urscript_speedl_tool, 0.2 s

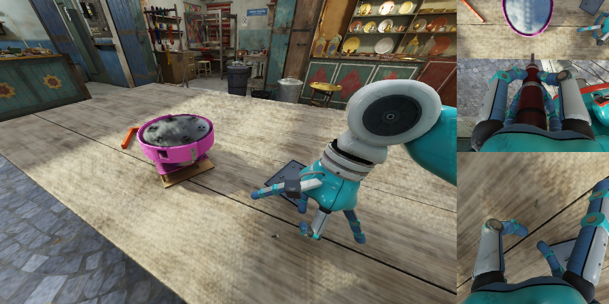R 139 277 156, -19 98 -8, 34 14 93, 24, tips 0 -19 111, 96 0 109, 0 19 111, -96 0 109. L -179 -97 233, -1 100 -1, 95 1 32, 23, tips 0 18 122, 20 0 123, 0 -18 122, -16 0 123. Base. Head 7 37. Camera 315, 0 60 80, 100 0 0

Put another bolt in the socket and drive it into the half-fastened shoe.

speedl(in_tool([0.013, -0.006, 0.001, -0.03, -0.07, -0.84]), a=5) # right
rq_move(209) # right
set_thumb([0.000, 0.000, 0.000]) # right
set_index([0.000, 0.000, 0.000]) # right
set_middle([0.000, 0.000, 0.000]) # right
set_ring([0.000, 0.000, 0.000]) # right
speedl(in_tool([0.000, 0.000, 0.000, 0.00, 0.00, 0.00]), a=5) # left
rq_move(239) # left
set_thumb([0.000, 0.005, 0.005]) # left
set_index([0.000, 0.000, 0.005]) # left
set_middle([0.000, 0.000, 0.000]) # left
set_ring([0.000, 0.000, 0.005]) # left
set_base([0.000, 0.000, 0.00])
set_head([0.00, 0.00])
